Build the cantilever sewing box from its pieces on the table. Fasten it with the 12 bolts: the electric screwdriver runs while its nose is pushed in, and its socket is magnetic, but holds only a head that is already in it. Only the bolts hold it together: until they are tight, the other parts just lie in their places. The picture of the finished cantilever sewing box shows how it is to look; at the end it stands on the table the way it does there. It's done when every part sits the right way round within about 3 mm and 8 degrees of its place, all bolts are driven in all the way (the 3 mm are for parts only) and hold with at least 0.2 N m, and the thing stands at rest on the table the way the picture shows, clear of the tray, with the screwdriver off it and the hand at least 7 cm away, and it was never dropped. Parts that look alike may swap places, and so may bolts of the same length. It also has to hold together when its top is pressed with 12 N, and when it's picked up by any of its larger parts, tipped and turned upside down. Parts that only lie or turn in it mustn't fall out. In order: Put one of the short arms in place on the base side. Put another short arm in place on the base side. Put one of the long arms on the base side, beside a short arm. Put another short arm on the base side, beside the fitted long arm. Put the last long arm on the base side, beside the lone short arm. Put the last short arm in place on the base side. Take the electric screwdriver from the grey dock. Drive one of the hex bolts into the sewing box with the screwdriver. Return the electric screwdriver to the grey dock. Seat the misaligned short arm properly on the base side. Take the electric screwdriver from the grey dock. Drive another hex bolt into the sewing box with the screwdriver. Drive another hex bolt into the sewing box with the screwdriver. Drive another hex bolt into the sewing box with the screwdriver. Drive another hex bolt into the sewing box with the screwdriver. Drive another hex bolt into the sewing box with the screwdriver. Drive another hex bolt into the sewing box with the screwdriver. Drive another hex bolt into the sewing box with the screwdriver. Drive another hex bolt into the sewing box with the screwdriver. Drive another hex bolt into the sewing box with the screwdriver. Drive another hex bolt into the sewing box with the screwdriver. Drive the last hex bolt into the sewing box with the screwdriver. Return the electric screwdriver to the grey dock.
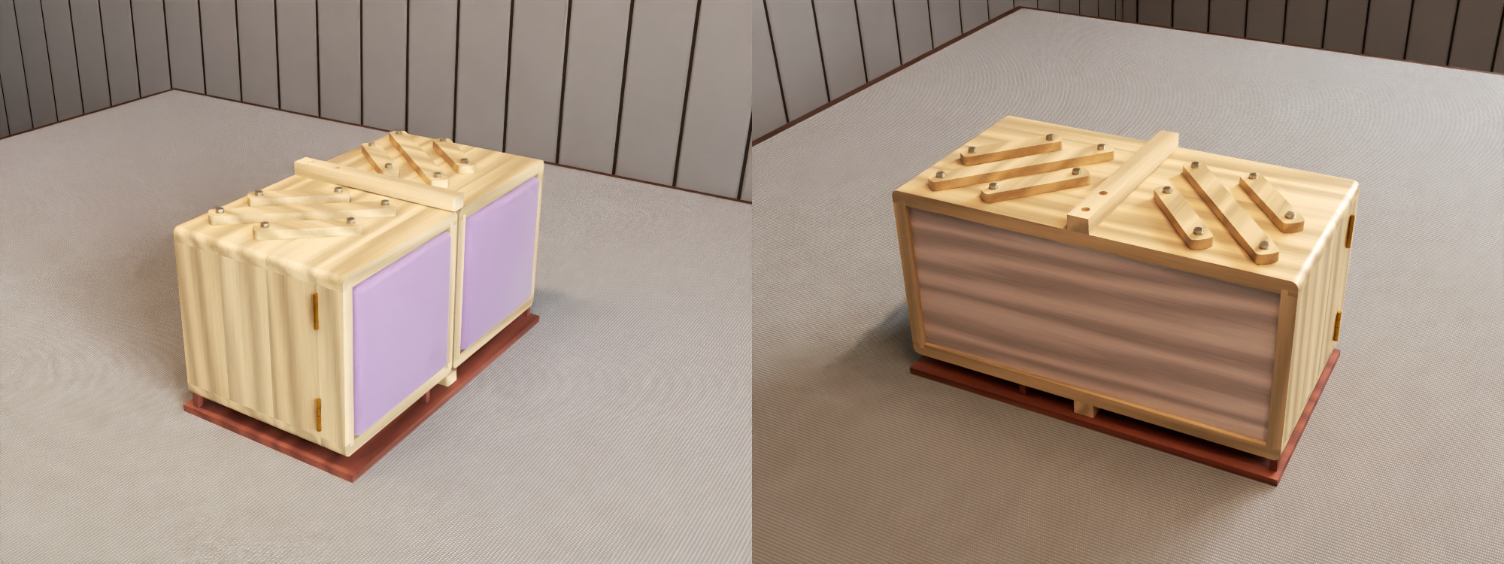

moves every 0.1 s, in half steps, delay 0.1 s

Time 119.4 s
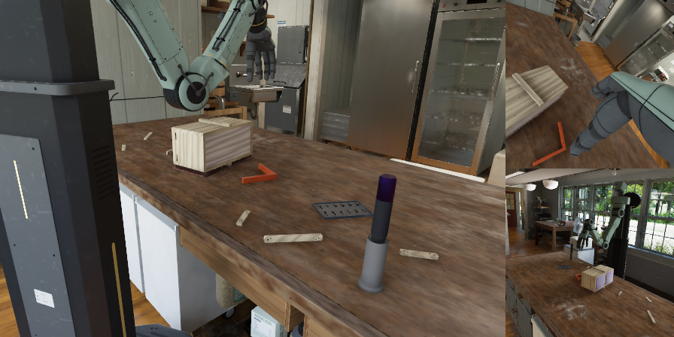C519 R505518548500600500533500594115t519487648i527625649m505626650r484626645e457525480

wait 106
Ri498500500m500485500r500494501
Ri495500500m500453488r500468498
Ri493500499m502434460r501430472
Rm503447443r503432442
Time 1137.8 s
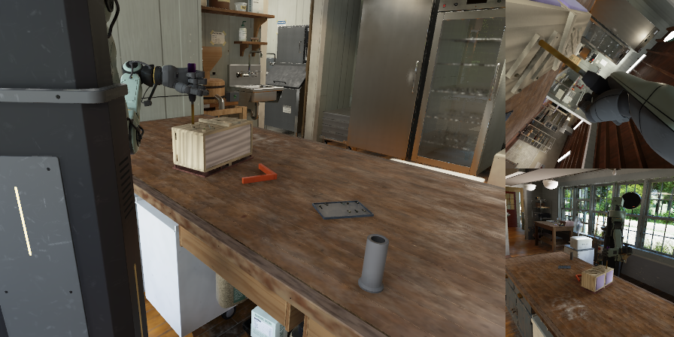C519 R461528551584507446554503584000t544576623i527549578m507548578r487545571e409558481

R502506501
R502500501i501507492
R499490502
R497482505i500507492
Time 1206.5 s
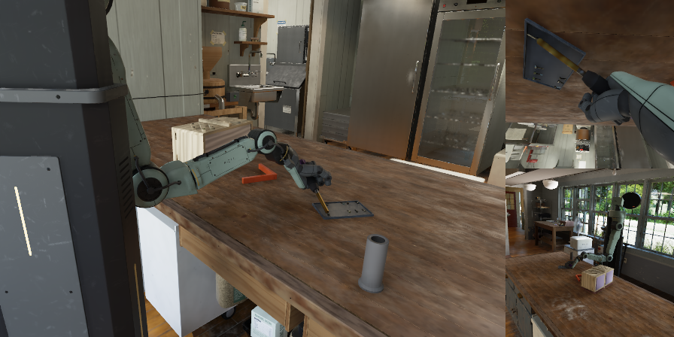C519 R565587499598496519497594534000t544576623i527549578m507548578r487545571e438574435

R496498507499500502500
R496498510499498506500
R499500506497496512500
R501502503495494516500
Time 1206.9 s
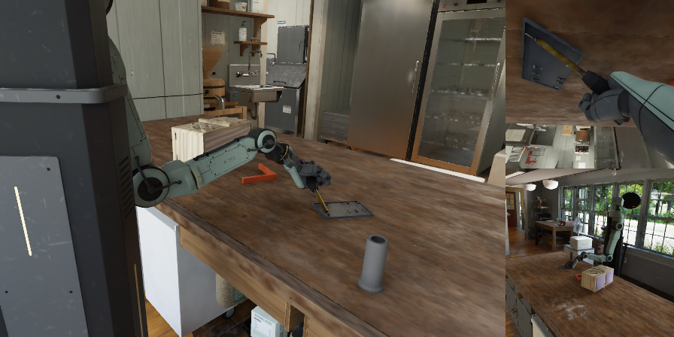C519 R564587500598498520495594534000t544576623i527549578m507548578r486545571e439574436

R502504501494494517500
R501504498496496514500
R499502497
R500502496
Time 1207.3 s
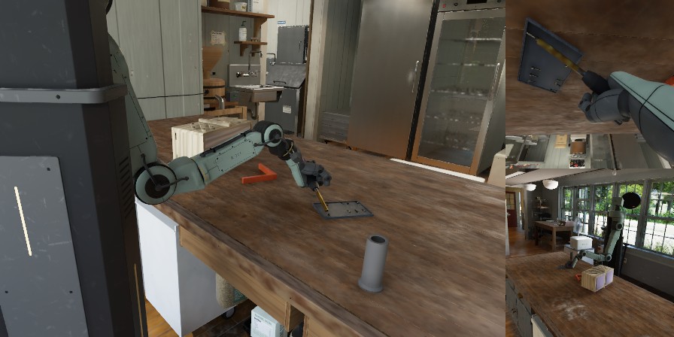C519 R565589500597509524484594530000t544576623i527549578m507548578r486545571e443573437

R502502497
R501504498
R501502498
hold
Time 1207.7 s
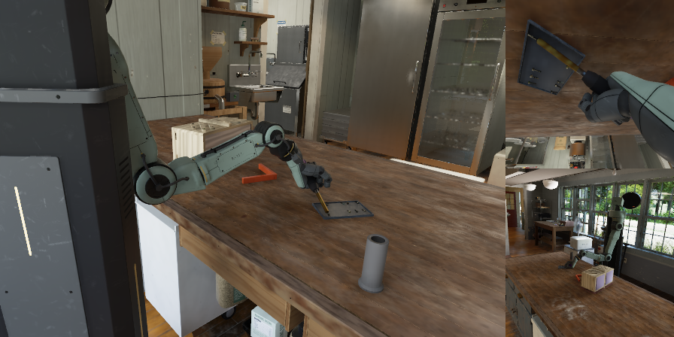C519 R565589499597509524484594530000t544576623i527549578m507548578r486545571e443573437

R499496497
R498494499
R496494502
R497492505
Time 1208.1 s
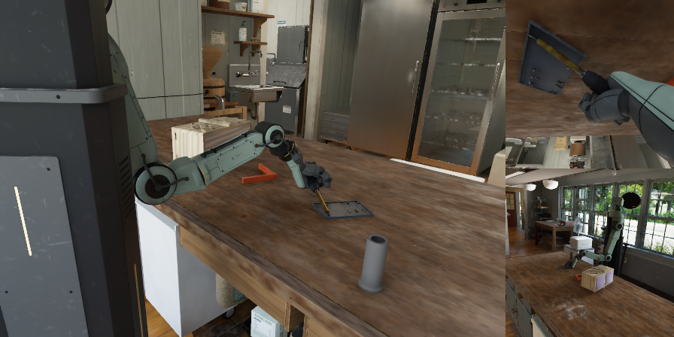C519 R565589499597509524484594530000t544576623i527549578m507548578r486545571e443573437

R499492506
R497492508r500507494
R496490510
R496490510
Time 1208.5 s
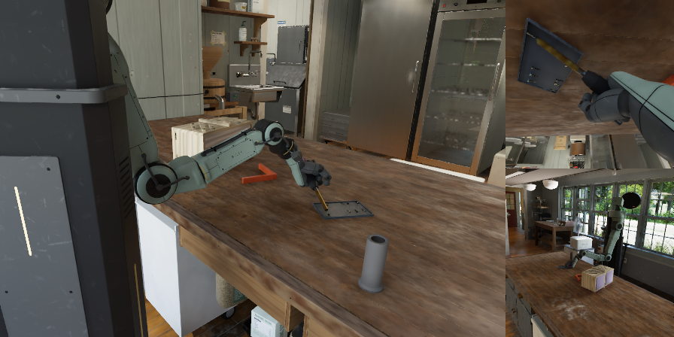C519 R564588500597509524484594530000t544576623i527549578m507548578r487545571e443573438

R497492508
R499494506
hold
hold
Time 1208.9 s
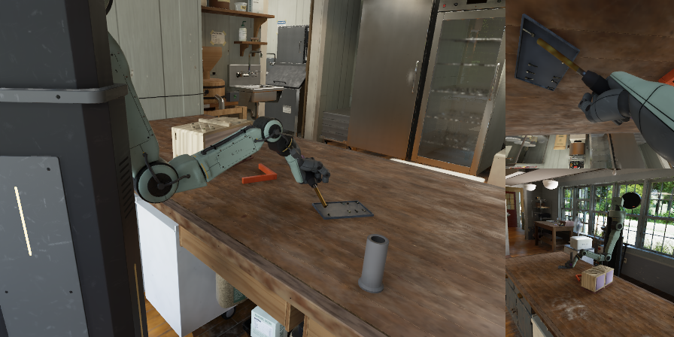C519 R564586502597509524484594530000t544576623i527549578m507548578r487545571e444573439

Rm501507493
hold
hold
hold
Rm500508494r499507495
hold
hold
Rm499508494
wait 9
Rm500507493
hold
hold
hold
hold
hold
hold
hold
hold
Rm500508494
hold
hold
hold
hold
hold
hold
hold
hold
R500500500500498504500
